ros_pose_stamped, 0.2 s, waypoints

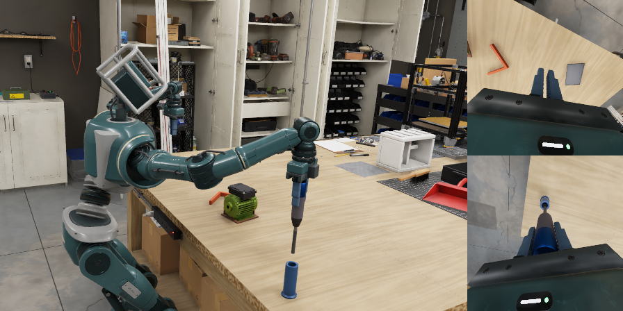R 372 -628 315, 0 0 -100, 88 48 0, 35. L 368 343 288, 0 1 -100, -18 98 1, 8. Base. Camera -413 -1606 795, 48 83 -28, 87 -48 6
right_pose: {position: {x: 0.3718, y: -0.6279, z: 0.3147}, orientation: {x: -0.509, y: -0.861, z: -0.001, w: 0.001}}
right_gripper: {position: 0.0350}
left_pose: {position: {x: 0.3682, y: 0.3425, z: 0.2878}, orientation: {x: 0.090, y: -0.996, z: -0.003, w: 0.001}}
left_gripper: {position: 0.0075}
base: {forward: 0.0000, left: 0.0000, turn_left: 0.000}

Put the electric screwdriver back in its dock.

right_pose: {position: {x: 0.3714, y: -0.6291, z: 0.2955}, orientation: {x: -0.509, y: -0.861, z: -0.001, w: 0.001}}
right_gripper: {position: 0.0001}
left_pose: {position: {x: 0.3681, y: 0.3426, z: 0.2878}, orientation: {x: 0.094, y: -0.996, z: -0.001, w: 0.004}}
left_gripper: {position: 0.0088}
base: {forward: 0.0000, left: 0.0001, turn_left: 0.000}
